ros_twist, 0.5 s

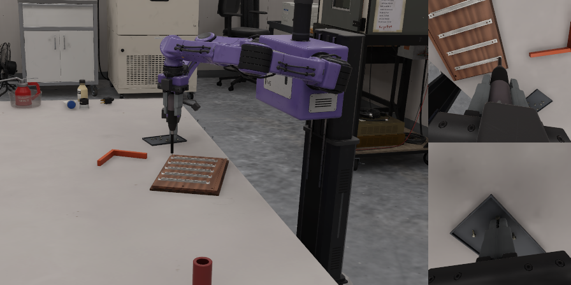R 413 -283 15, 0 0 -100, 41 91 0, 3. L 500 -45 185, 0 0 -100, 57 -82 0, 32. Base. Camera 1130 1771 667, -38 -88 -29, -92 39 4

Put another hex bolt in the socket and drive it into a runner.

right_twist: {linear: {x: 0.002, y: 0.045, z: 0.061}, angular: {x: 0.19, y: 0.05, z: -0.18}}
right_gripper: {position: 0.005}
left_twist: {linear: {x: 0.000, y: 0.001, z: 0.009}, angular: {x: 0.00, y: 0.00, z: 0.00}}
left_gripper: {position: 0.022}
cmd_vel: {linear: {x: 0.000, y: 0.000}, angular: {z: 0.000}}
